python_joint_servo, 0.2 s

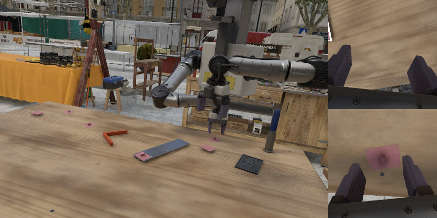R joints 58 -3 -104 124 -128 98 83, 177 95 56, 5 5 -100, 71 -71 -1, 59. L joints 99 54 -95 108 95 -90 57, 500 270 266, 1 0 -100, -5 100 0, 88. Torso joints 306. Base. Camera 1205 756 501, -66 -70 -28, -74 66 9
right.servo_j([1.007, -0.051, -1.823, 2.163, -2.225, 1.705, 1.451])
right.gripper.move(0.059)
left.servo_j([1.719, 0.935, -1.666, 1.890, 1.658, -1.562, 0.998])
left.gripper.move(0.088)
torso.move(0.306)
base.move(0.000, 0.000, 0.000)

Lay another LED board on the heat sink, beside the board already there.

right.servo_j([0.972, -0.039, -1.851, 2.106, -2.213, 1.674, 1.422])
right.gripper.move(0.028)
